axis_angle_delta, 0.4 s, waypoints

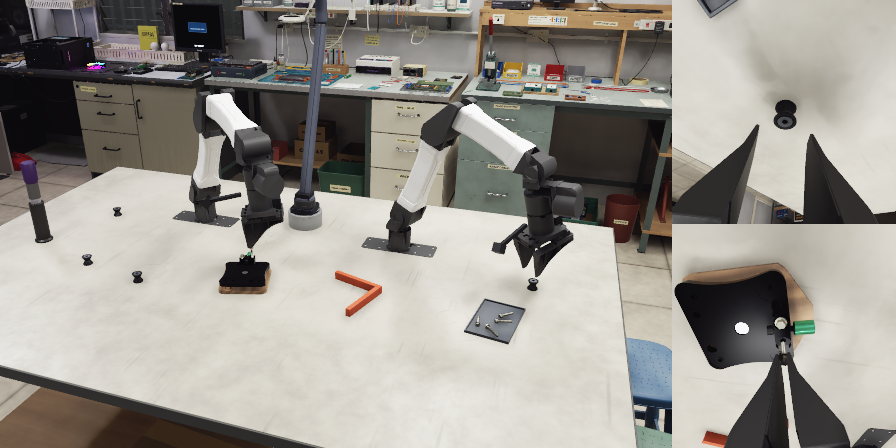R 323 -17 86, -3 10 -99, -92 -39 -1, 7. L 187 649 61, -20 21 -96, -73 -68 1, 44. Camera 1578 656 777, -86 -30 -41, -33 94 -1

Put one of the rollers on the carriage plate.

right position: 0.0 -0.1 0.0; rotation: -0.30 0.04 -0.95 0.1; gripper: 0.0
left position: 0.0 0.1 -0.1; rotation: 0.96 -0.23 -0.18 0.2
